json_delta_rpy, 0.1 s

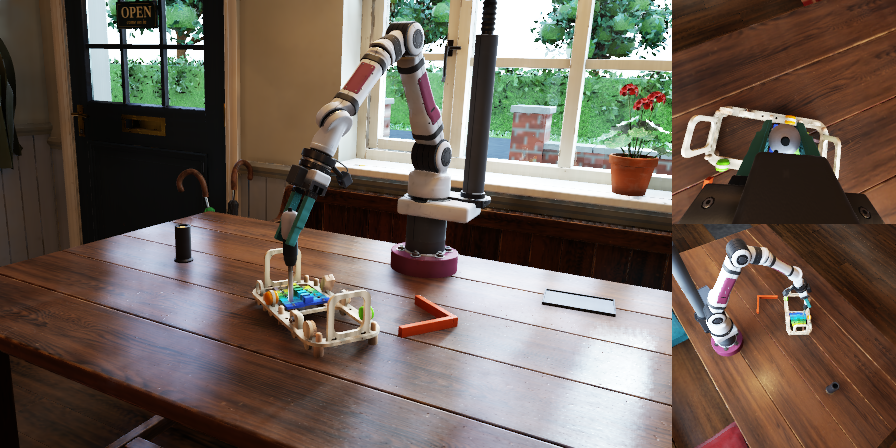R 464 -116 168, 40 -18 -90, -47 -88 -3, 35. Camera 1375 488 471, -85 -46 -24, -49 87 3

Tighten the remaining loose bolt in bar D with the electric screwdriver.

{"arm": {"grip": 0.01}}
